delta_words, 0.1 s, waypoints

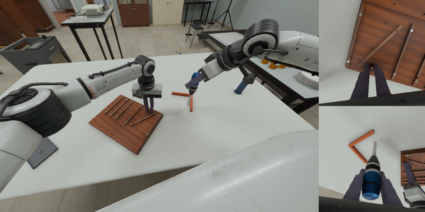R 148 308 393, -34 84 42, -78 0 -63, 37. L -52 460 357, 0 100 0, -100 0 8, 14. Base. Head -20 50. Camera 494, 0 77 64, 100 0 0

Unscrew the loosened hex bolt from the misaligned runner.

R up 1 near 1 tipaway 0 close 10 L right 0 cw 39 B500500500 E501501
